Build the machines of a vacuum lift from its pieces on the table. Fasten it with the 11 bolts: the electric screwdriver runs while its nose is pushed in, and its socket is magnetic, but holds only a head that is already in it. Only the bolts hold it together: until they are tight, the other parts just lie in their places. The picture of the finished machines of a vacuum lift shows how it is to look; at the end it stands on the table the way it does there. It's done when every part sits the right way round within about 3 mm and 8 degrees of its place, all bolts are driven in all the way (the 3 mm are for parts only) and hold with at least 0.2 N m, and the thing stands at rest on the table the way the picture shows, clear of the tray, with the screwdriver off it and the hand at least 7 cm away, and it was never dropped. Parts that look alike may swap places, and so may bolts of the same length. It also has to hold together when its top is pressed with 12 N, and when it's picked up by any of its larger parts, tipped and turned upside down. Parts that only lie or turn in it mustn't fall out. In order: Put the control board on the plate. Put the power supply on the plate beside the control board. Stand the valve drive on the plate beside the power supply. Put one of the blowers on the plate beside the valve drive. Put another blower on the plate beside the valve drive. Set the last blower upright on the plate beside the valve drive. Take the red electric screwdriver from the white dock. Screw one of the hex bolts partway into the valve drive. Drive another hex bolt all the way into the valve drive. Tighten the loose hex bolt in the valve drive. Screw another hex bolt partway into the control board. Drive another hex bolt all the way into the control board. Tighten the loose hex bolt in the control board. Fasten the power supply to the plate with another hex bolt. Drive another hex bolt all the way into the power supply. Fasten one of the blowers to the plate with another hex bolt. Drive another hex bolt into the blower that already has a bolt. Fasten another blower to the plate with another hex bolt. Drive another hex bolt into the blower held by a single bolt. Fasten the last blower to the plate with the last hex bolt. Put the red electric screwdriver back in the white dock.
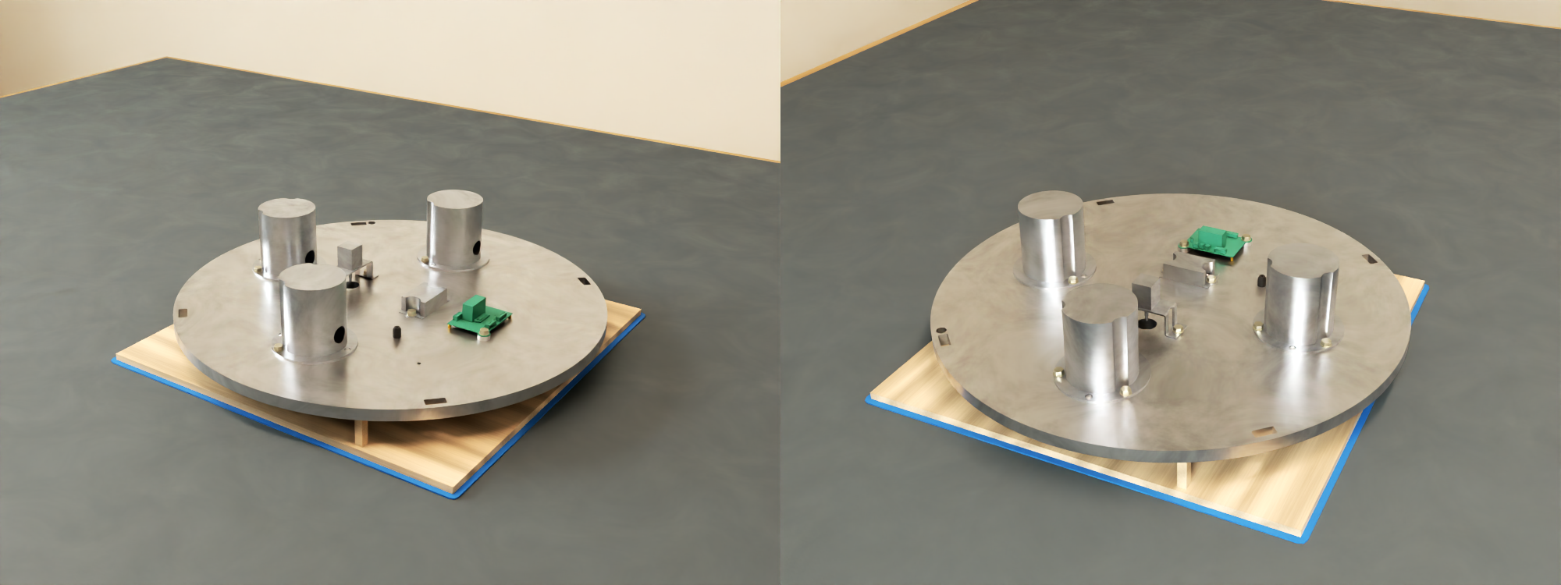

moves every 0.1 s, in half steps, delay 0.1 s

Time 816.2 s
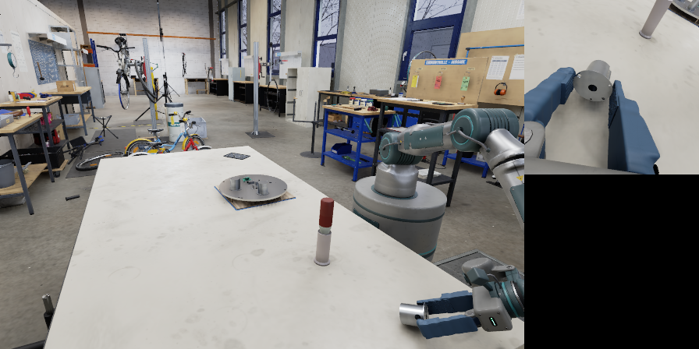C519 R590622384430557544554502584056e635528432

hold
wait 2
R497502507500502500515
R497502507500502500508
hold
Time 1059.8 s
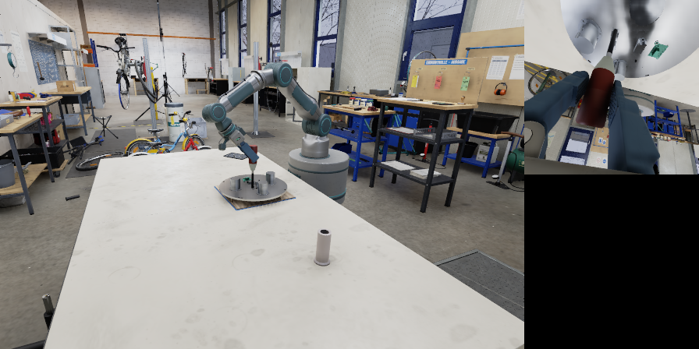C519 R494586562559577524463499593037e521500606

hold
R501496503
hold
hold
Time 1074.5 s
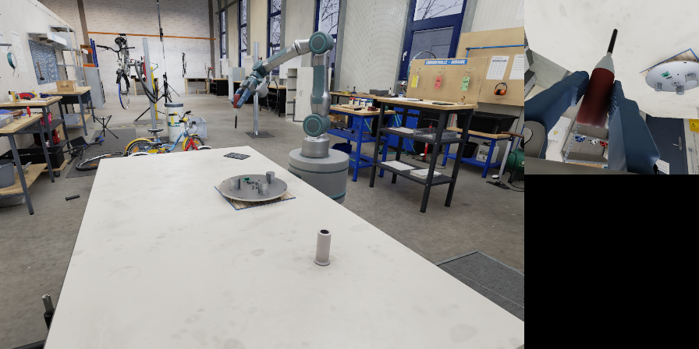C519 R470544679449576459569507428037e578463659

R495530586494552494500
R495556575495540496500
R498576559498528496500
R499588539
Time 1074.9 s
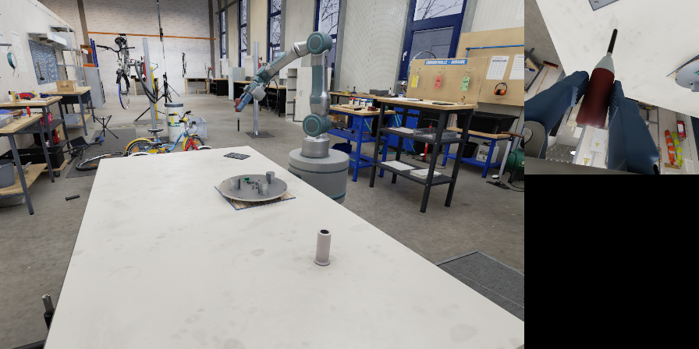C519 R469553696441576474540500409037e576463660

R501594524
R502598522502500501500
R504598523
R502594522
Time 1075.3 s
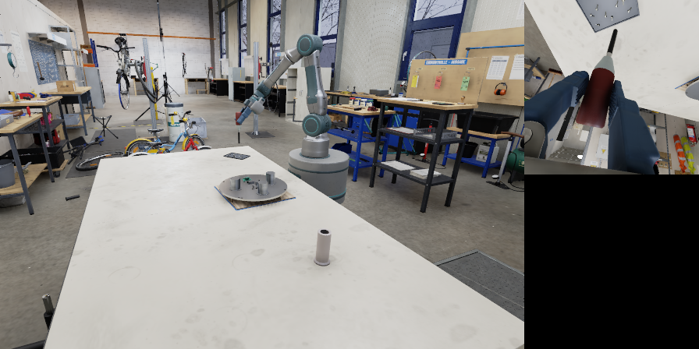C519 R468574703440576476537500407037e565465670

R500580517
R501558507
R504534501
R505512498
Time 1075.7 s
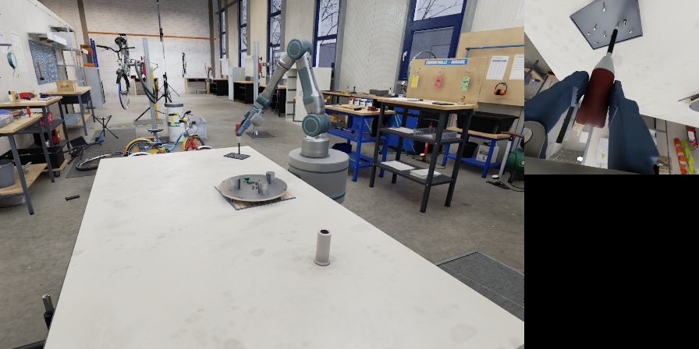C519 R468590706440577476537500407037e554469680

hold
hold
hold
R502496501
hold
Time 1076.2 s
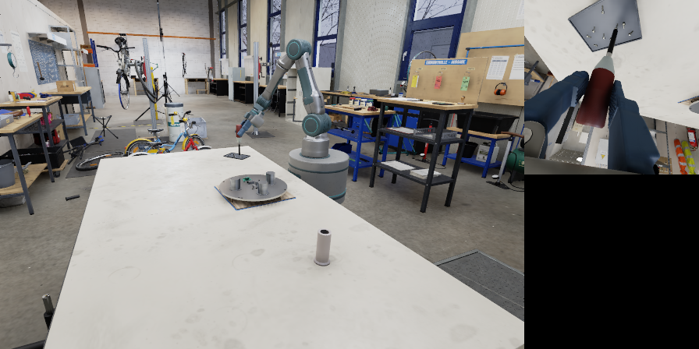C519 R468592706440577476537500407037e553469681

hold
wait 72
R503498499
R503502499
R503504499
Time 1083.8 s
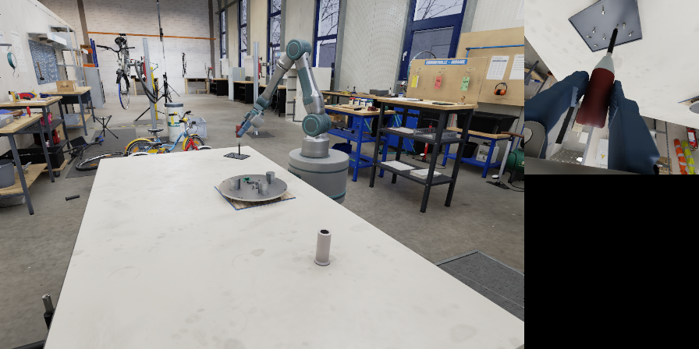C519 R468592706440577476537500407037e553469681

R503504499
R504504500
R510502502500502500500
R519498506500504500500
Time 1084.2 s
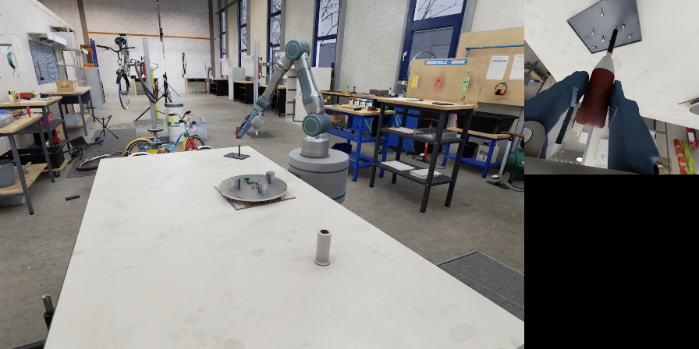C519 R468594706440577476537500407037e552470682

R529498509502506501500
R534498511502506501500
R537498510501506498500
R534498511501504498500
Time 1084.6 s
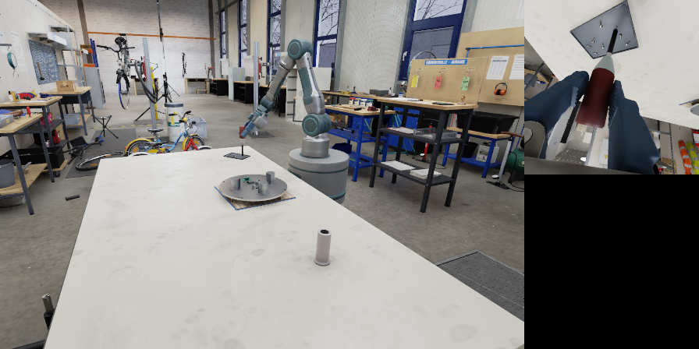C519 R474594708439576479534501406037e554469682

R533498508500504500500
R530498506500504500500
R522498503
R515496501
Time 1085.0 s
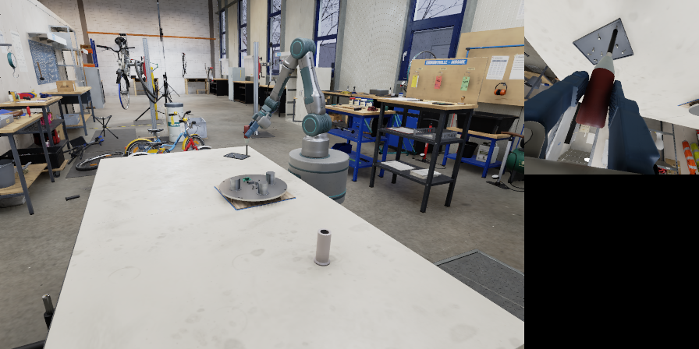C519 R481594710438576481531501405037e558468681

R508490501
R500488500499500496500
R486488498502496486500
R469494492504492474500
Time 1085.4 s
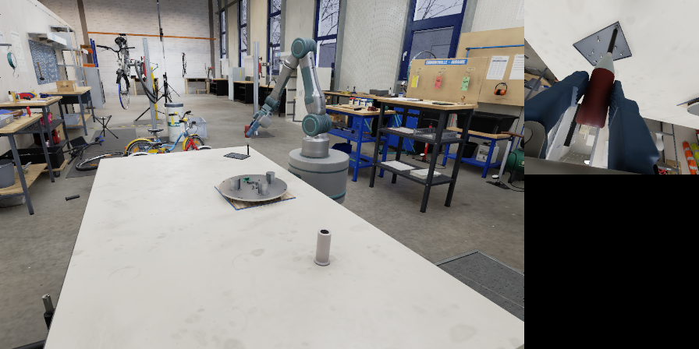C519 R481593710441578480531499405037e559467680

R453502489505490459500
R445510488505488449500
R441518486506486445500
R443524486509486446500
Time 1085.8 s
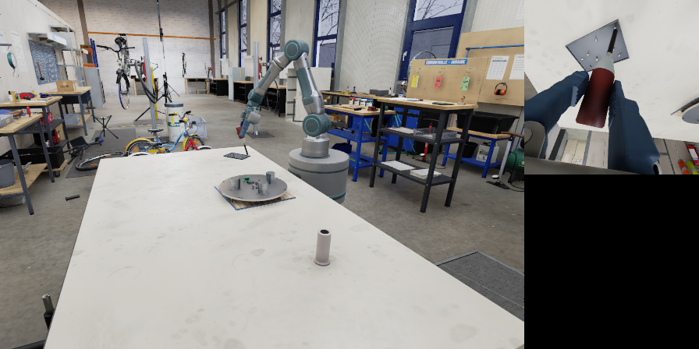C519 R470594708471593479538491408037e550470680

R448530485509486443500
R453534483508486443500
R455538483507486444500
R460536482506486448500
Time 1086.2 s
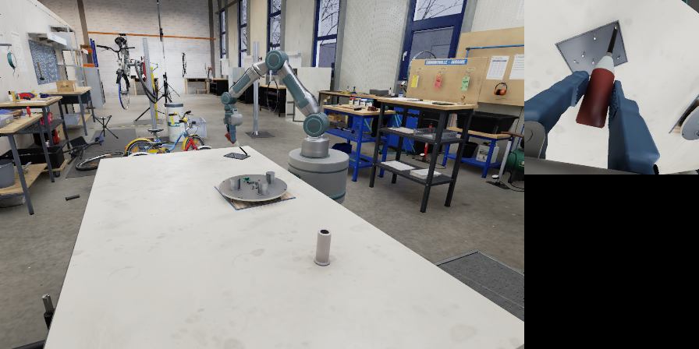C519 R459602704515598484541479411037e524483683

R474532485507488459500
R487522491505492473500
R497508494502498488500
R501500498
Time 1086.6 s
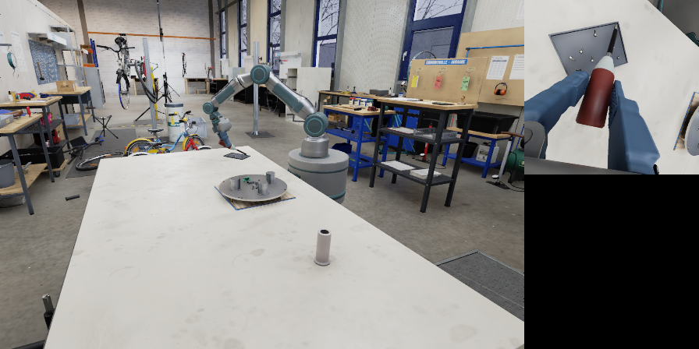C519 R453609702542590489540471413037e503501683

hold
hold
hold
hold
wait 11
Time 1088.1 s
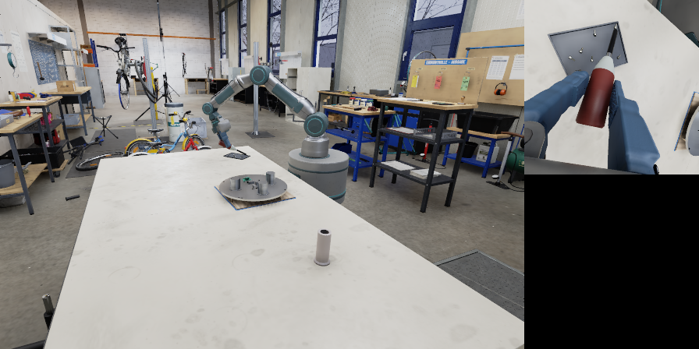C519 R453609702542590489540471413037e503502683

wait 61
R506498501
R510502503
R514504504
R515502502
R511500502
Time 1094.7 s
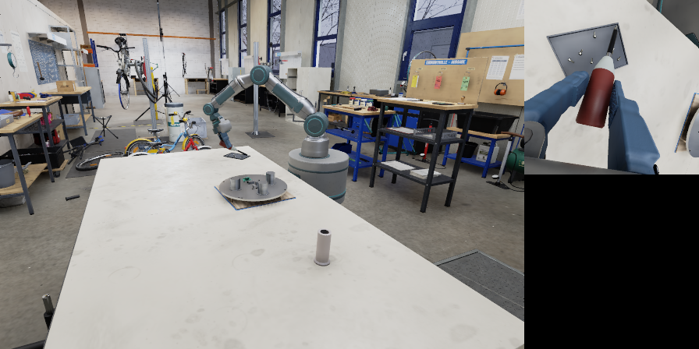C519 R455610702542590489540471413037e504501684

R508498502
R506500501
R504500500
hold
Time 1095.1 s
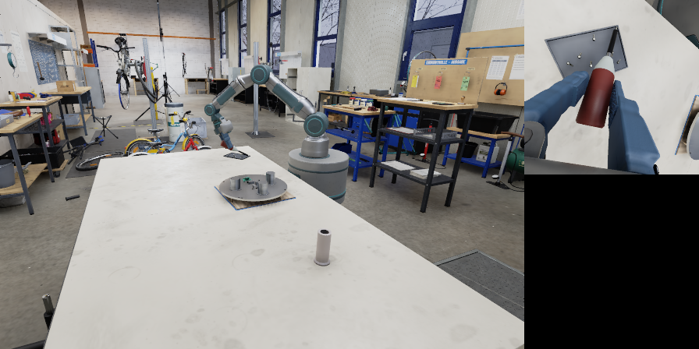C519 R456611703542590489540471413037e504501684

R504496500
R505494499
R504492500
R504490500
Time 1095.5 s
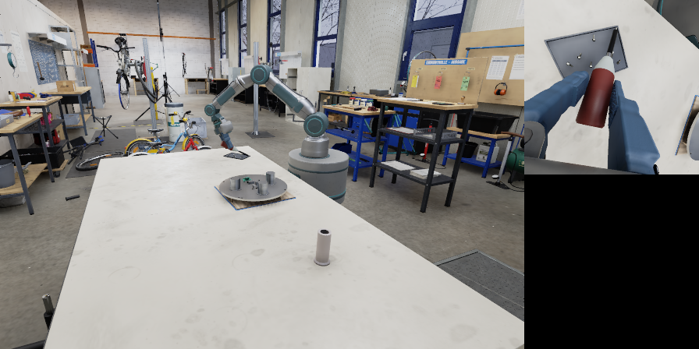C519 R456611703542590489540471413037e504501684

R501488498
R491486495
R481484493
R476486493
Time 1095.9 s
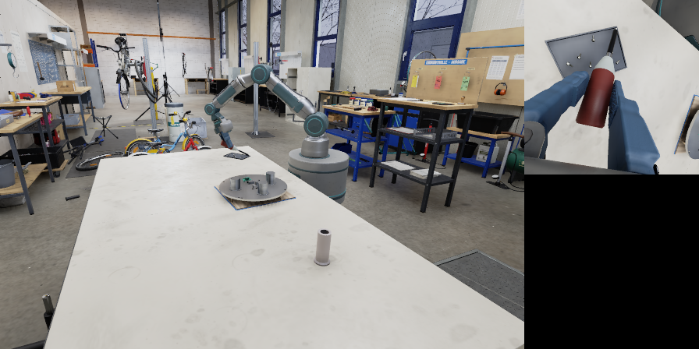C519 R456610703542590489540471413037e504500684

R479488492
R490492494
hold
hold
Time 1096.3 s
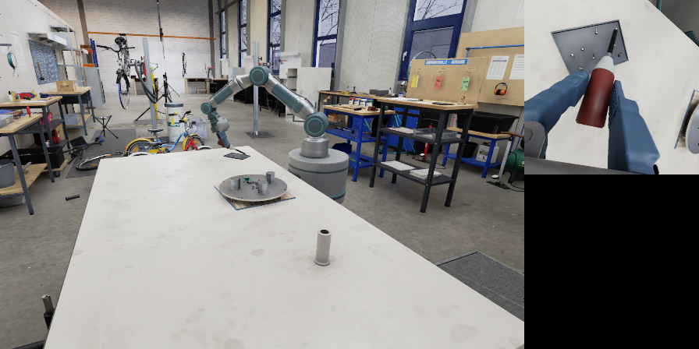C519 R451608701542590489539471413037e502502683

hold
hold
hold
hold
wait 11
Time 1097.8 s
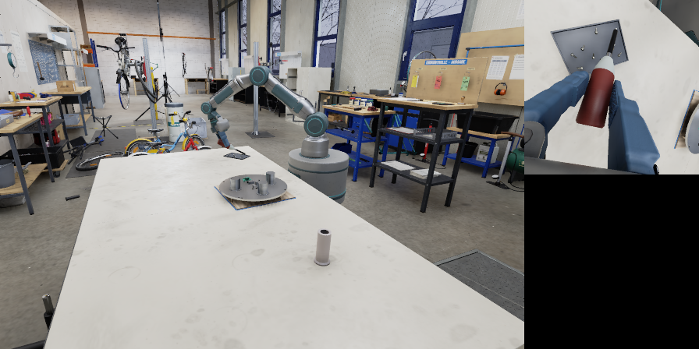C519 R451608701542590489540471413037e503502683

hold
hold
hold
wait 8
R504492489499496502500
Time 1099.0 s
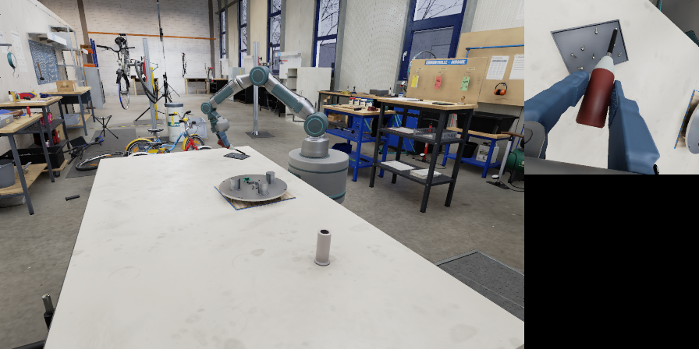C519 R451608701542590489540471413037e503502683

R511490474495492504500
R520482447489488510500
R527472423486482515500
R527464405483478518500
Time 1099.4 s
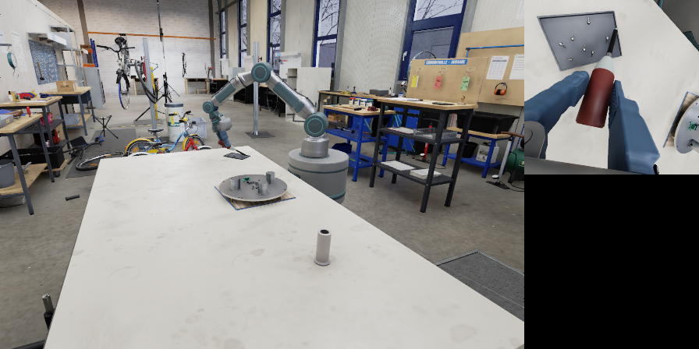C519 R454606693538591487547468418037e505498680

R526462397480478517500
R529464397479478516500
R532466397480478517500
R536470396481478517500
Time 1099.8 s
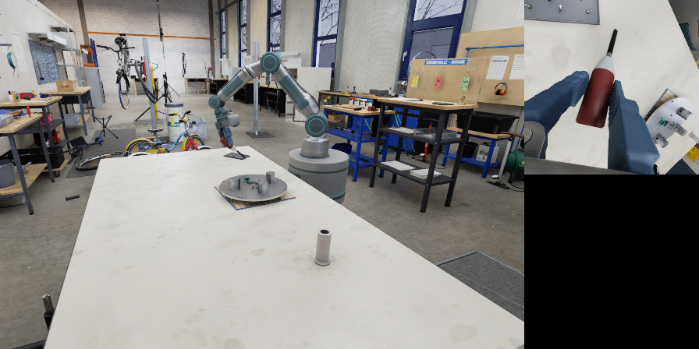C519 R460599669527594479567466434037e519483669

R536472396481476518500
R536470396480476517500
R536466397478478517500
R534468397479478518500
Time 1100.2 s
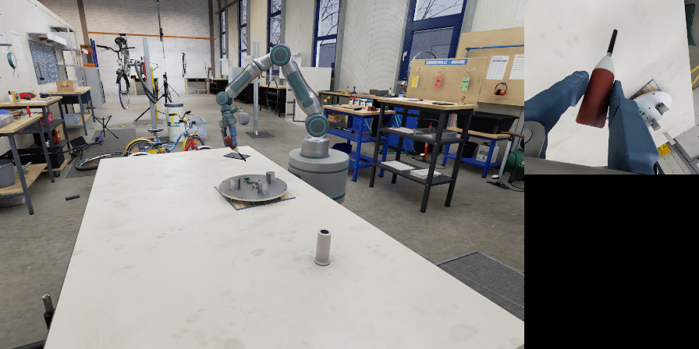C519 R467594650520594471580467450037e528477663

R530470394481476518500
R527472393480476517500
R527470395480478518500
R527470399480478518500
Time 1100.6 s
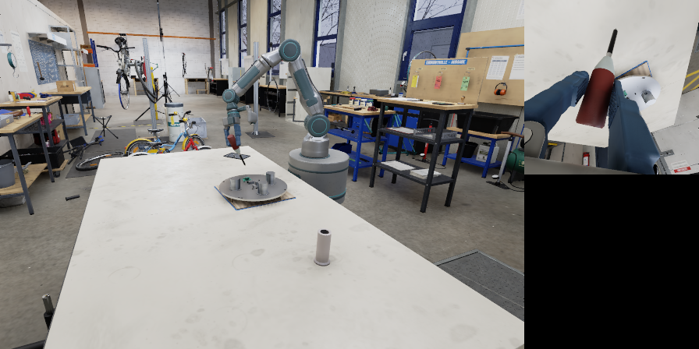C519 R474588624513591460592474471037e540471656

R529470399480476519500
R529470398479476518500
R530468397478478517500
R529466396478478518500
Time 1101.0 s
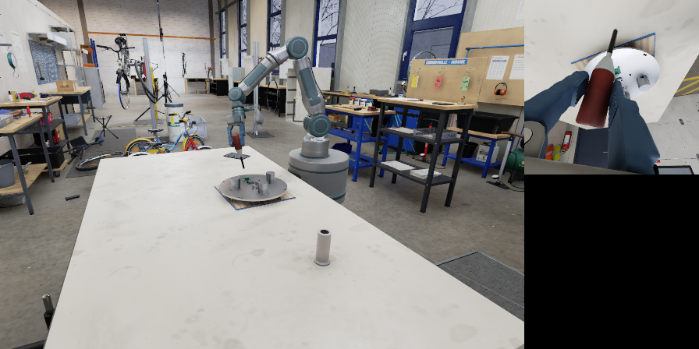C519 R479583605509586451598483489037e545469652

R529468395479476518500
R530470398480476519500
R531476404481478517500
R525494434484484512500
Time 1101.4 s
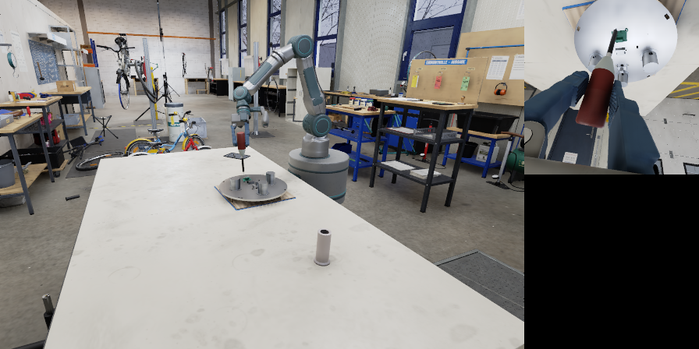C519 R485578583508580441600496507037e550468648

R512518473492492505500
R504520496
R500508502
hold
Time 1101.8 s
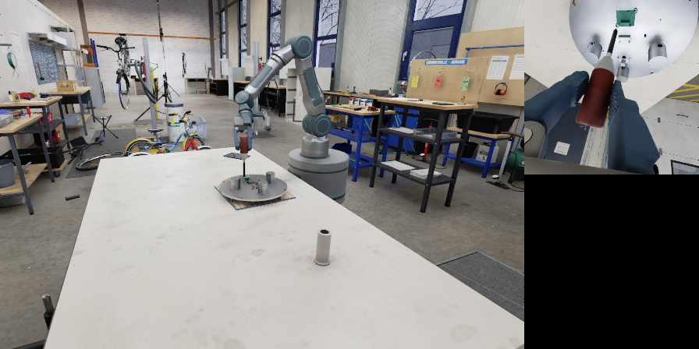C519 R488581577508577437599500513037e548469646

hold
R502496502
hold
hold
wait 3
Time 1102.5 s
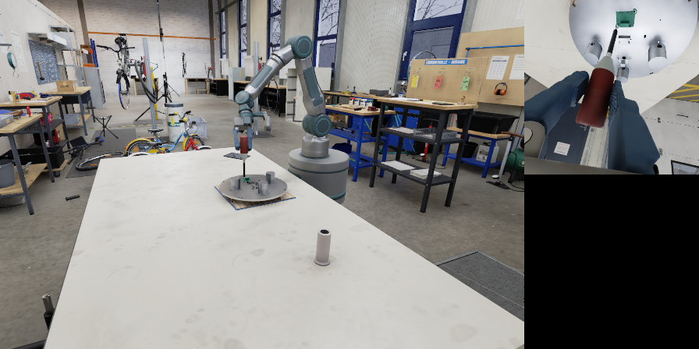C519 R488581577508577437599500513037e548469646

hold
hold
hold
hold
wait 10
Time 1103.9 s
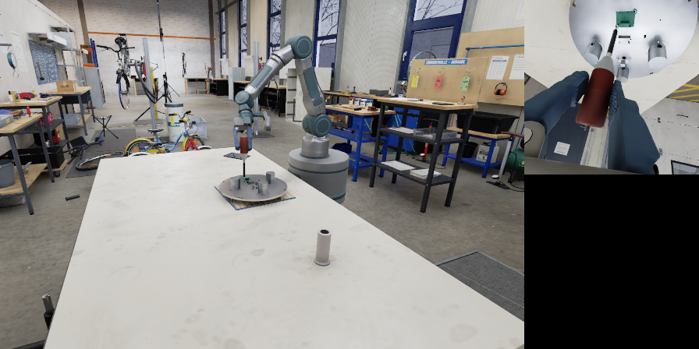C519 R488581577508577437599500513037e548469646

hold
hold
hold
hold
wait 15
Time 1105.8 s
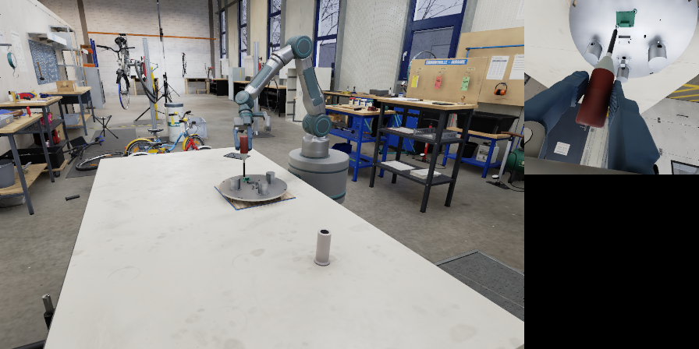C519 R488581577508577437599500513037e548469646

hold
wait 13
R502502500
R502506502
R502508502
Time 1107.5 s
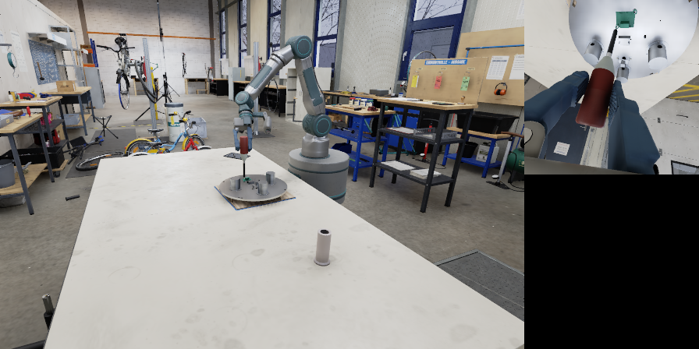C519 R488582577508577437599500513037e548469645

R500506502
R500504500
R502502500
hold
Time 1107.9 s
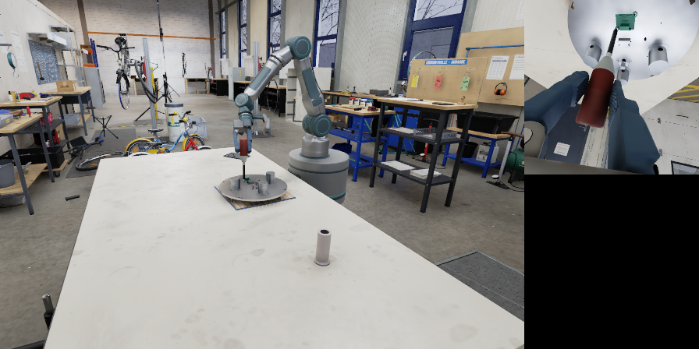C519 R487584577508577437599500513037e546469645

R504498503
hold
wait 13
R502496500
R502494500
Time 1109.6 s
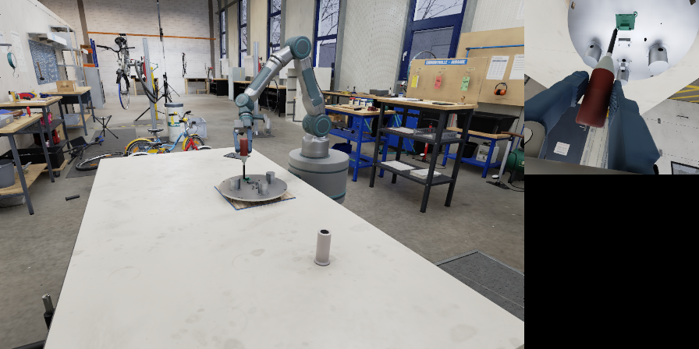C519 R488584577508577437599500513037e546469645

R502492500
R502490500
hold
R502496500
